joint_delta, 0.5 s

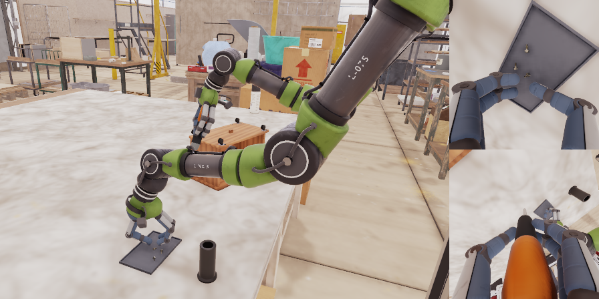R joints -15 25 87 -6 -82 -123, 647 -16 252, -1 46 -89, -82 50 27, 19, tips 0 -18 145, 12 20 146, -12 17 147. L joints 2 19 60 -18 -56 -140, 588 252 17, -17 -13 -98, 80 56 -21, 14, tips 0 16 129, 12 -15 130, -12 -15 131. Torso joints 716. Base. Camera 69 776 565, 48 -80 -35, -85 -53 4

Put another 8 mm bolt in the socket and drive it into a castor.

R500500501500498500485t500519492i500482492m500483494 L501501477502531484494t500498501i500502501m500502501 B500500500
